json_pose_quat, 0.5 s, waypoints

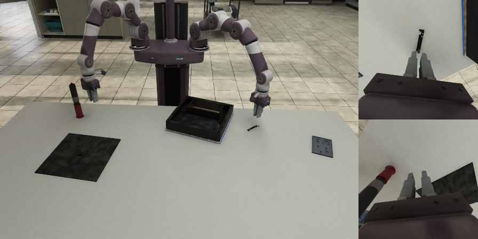R 419 -400 154, 0 0 -100, 50 87 0, 20. L 428 511 93, 0 1 -100, -79 -62 -1, 12. Base. Camera 1647 147 877, -82 -5 -56, -6 100 0
{"right": {"position": [0.419, -0.400, 0.154], "rotation": [0.002, -0.259, -0.966, 0.000], "gripper": 0.020}, "left": {"position": [0.428, 0.511, 0.093], "rotation": [0.004, -0.900, 0.437, 0.001], "gripper": 0.012}, "base": [0.000, 0.000, 0.000]}

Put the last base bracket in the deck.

{"right": {"position": [0.419, -0.397, 0.156], "rotation": [0.002, -0.259, -0.966, 0.003]}, "left": {"position": [0.428, 0.514, 0.092], "rotation": [0.002, -0.900, 0.437, 0.000]}, "base": [0.000, 0.001, 0.000]}
